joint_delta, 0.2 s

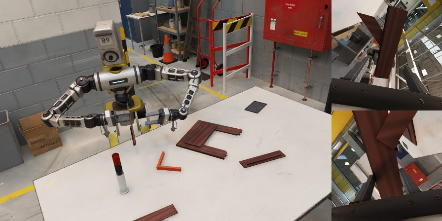R joints 59 49 -70 114 -29 28 40, 397 15 224, 3 100 -2, -50 -1 -87, 57. L joints 82 62 -106 100 15 54 -2, 428 118 194, 4 -100 7, 50 9 86, 80. Torso joints 329. Base. Camera 1775 8 982, -86 14 -49, 22 97 -11

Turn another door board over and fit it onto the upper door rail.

R500499500499500502499490 L495479511513507465495500 B500500500
